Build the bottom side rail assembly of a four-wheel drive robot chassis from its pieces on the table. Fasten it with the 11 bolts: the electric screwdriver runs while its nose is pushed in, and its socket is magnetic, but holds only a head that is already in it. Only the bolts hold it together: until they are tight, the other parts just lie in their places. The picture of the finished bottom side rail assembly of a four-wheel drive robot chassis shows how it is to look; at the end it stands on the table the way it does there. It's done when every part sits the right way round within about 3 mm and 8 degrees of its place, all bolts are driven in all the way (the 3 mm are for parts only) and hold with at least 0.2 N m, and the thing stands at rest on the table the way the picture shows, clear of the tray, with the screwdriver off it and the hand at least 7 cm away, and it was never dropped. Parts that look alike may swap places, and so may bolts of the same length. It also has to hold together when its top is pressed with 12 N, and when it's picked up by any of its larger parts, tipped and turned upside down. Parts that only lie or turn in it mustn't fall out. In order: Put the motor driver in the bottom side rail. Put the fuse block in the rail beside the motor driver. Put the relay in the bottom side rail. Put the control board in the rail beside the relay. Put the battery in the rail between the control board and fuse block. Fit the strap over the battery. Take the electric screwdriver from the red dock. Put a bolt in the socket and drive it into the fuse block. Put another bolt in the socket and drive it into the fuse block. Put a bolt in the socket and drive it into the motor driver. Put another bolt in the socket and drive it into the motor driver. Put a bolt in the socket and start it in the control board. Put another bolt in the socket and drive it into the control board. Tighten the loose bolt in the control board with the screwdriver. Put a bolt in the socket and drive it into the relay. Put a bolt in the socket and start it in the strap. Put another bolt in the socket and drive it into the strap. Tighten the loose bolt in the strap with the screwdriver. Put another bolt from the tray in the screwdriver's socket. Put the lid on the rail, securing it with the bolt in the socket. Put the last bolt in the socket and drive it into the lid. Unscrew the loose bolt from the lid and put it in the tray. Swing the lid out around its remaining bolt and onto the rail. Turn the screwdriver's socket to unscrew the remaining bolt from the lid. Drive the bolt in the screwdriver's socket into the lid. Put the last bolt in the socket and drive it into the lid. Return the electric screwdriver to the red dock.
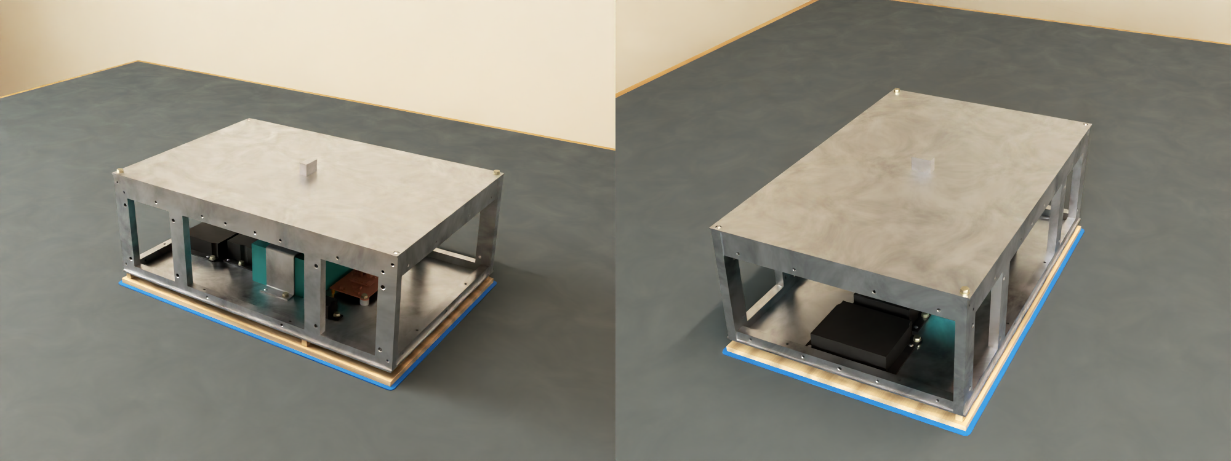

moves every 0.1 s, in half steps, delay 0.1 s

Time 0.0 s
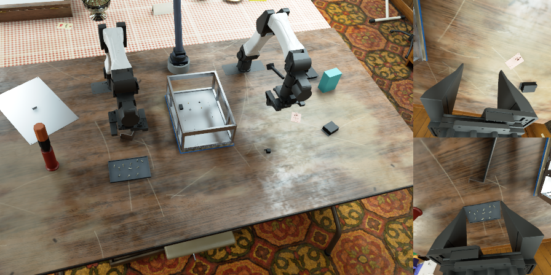C551 R453797496501600498597500524075 L597798542500600499594500535075

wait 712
L501500503
L508500511500498500500
L515498523501496498500
L529498539503496499500
L542498555502496501500
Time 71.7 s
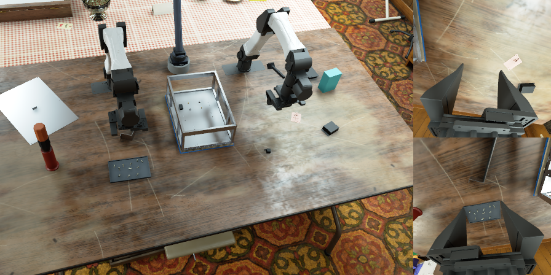C551 R453797496501600498597500524075 L598798544500600499593500536075

L553498574502496501500
L555498586502496501500
L554500592501498503500
L555502595500500504500
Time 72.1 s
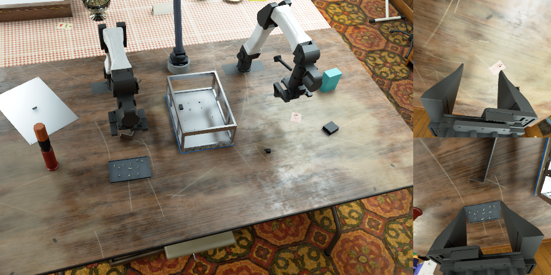C551 R453797496501600498597500524075 L607797556499600500592500539075

L552504596497502505500
L551508595496504507497
L549512594495504506500
L547516589495506506497
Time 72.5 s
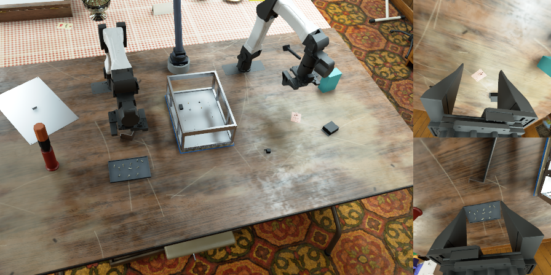C551 R453797496501600498597500524075 L617798575496600498592504539072

L547518589493506505500
L548520587491506504497
L550528588488506501500
L554534588489504499497
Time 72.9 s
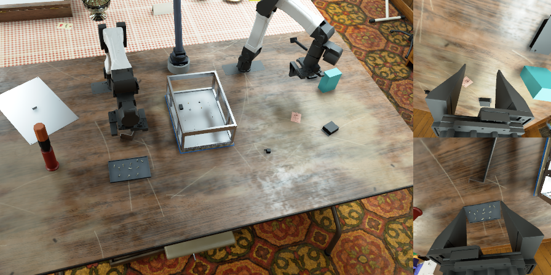C551 R453797496501600498597500524075 L626802591493599493593509535066

L553532585488504496500
L557530582490502493500
L558534576491498491500
L559538570493494487500
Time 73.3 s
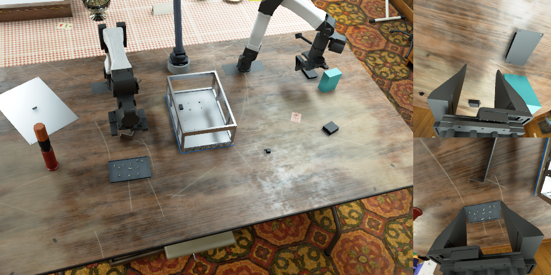C551 R453797496501600498597500524075 L637808607496599485594509532063

L552538562494492486500
L544534551496490487503
L531526536498492490500
L520516523499494493497
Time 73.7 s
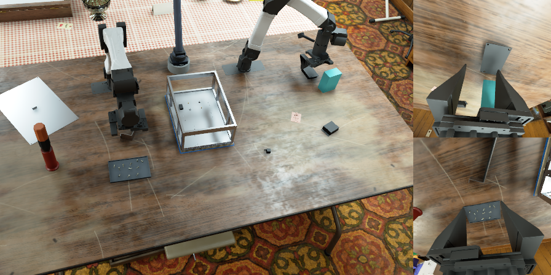C551 R453797496501600498597500524075 L646815618504598481593503536064

L510508512500496496500
hold
hold
hold
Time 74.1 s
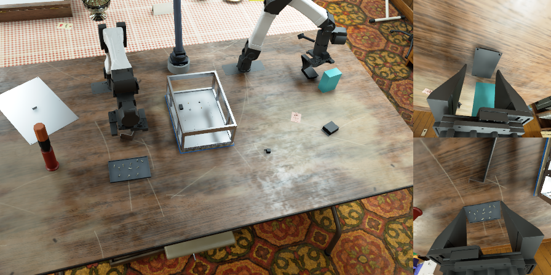C551 R453797496501600498597500524075 L649817621509598480592499539063

hold
L500500500500500500503
hold
L500502500500500500497
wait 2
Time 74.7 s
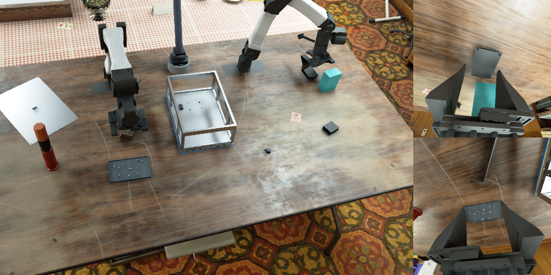C551 R453797496501600498597500524075 L649818621509598480592499539063

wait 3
L500500500500500500503
hold
hold
L500500500500500500497
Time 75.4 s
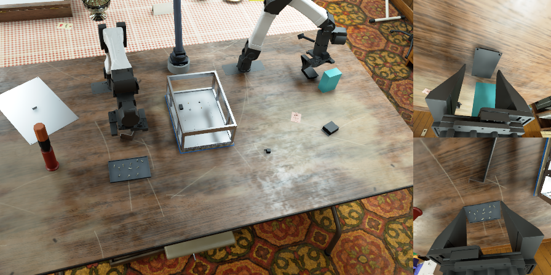C551 R453797496501600498597500524075 L649818621509598480592499539066

hold
hold
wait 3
L503502499500500500503
L504506500
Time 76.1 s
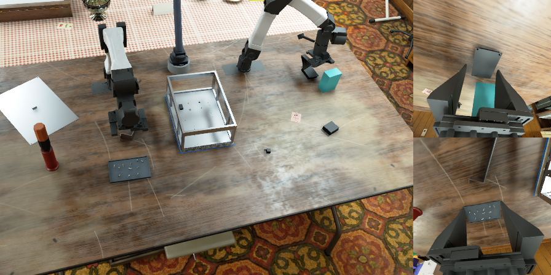C551 R453797496501600498597500524075 L649818621509598480592499539064

L506510501503502499495
L508512502504502497500
L507514504504502497500
L504520500
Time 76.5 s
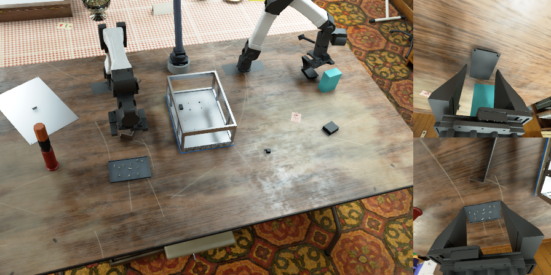C551 R453797496501600498597500524075 L650819622510598482592498539061

L503524499
L500528500
L500524500
hold
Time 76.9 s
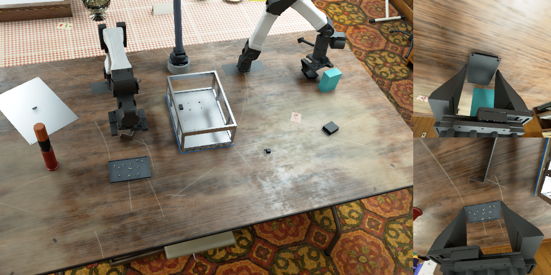C551 R453797496501600498597500524075 L650823622510598482592497538061

hold
hold
L499502502502500501494
hold
L500500500500500500494
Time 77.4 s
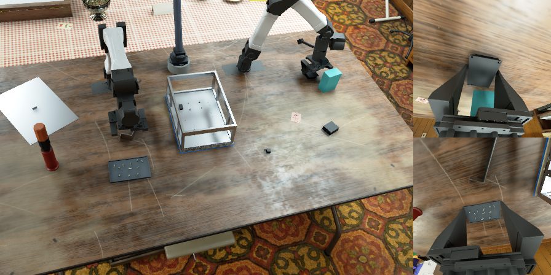C551 R453797496501600498597500524075 L650825622510598482592497538055

L500500500
L500500500500500500494
hold
L502500501500500500494
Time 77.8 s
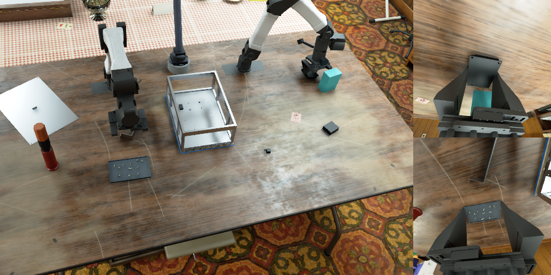C551 R453797496501600498597500524075 L650825622510598482592498538051

hold
L500500500
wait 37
R502500501
R508498506502502496500 L501494498
R515496514504506493500 L498484495496500498500
R532496525503512486500 L490472488490500497500
R546494532504516479500 L480460478483502494500
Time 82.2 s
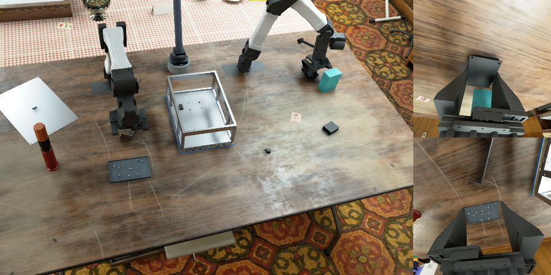C551 R454797497502600499597498522075 L650824621510598482592498538051

R557490538503518472500 L466448465475502492500
R561486540502520465500 L453440452470504489500
R559484539501520462500 L443438440465504489500
R557482538499518462500 L435438434462506487500
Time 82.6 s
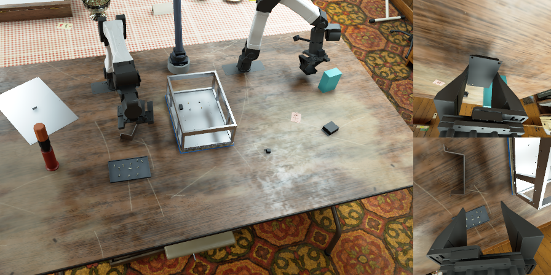C551 R465795505522597499597478510075 L643813615516592465593498537051

R554482536497516461500 L430440429462508487500
R554482536497514461500 L427442427462510487500
R554482540497514461500 L428448426461510489500
R554480543500512460500 L428454421462512492500
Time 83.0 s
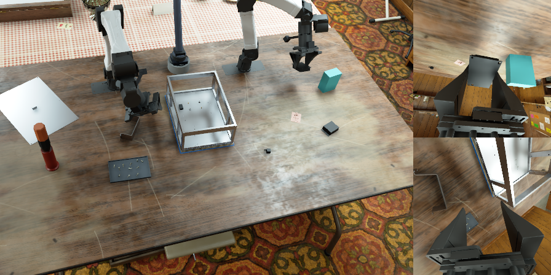C551 R475792512546588494589454501075 L630803602521579443594499533051

R555480546501510458500 L425460417461514494500
R558480549503508459500 L423462417462516495500
R562476556505508460500 L422466416462520499500
R564474559509506460500 L424468419463520502500
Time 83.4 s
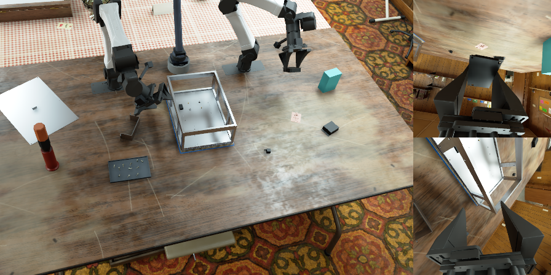C551 R486788521568573491573432496075 L616796587517562424597503524051

R572476561513504462500 L425468422464522504500
R580476558514502462500 L426466425467524508500
R590468552518500464500 L426462429468526511500
R600460546519498467500 L425458431470528512500
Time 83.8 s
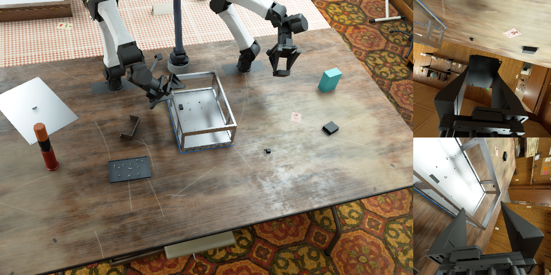C551 R500784532584555495554417489075 L602791573503545411599510508051

R602452538520498470500 L422456434470528514500
R601448531518496469500 L419454434472530515500
R599446521515494470500 L417452434473530518500
R597446516513492471500 L417446434473530518500
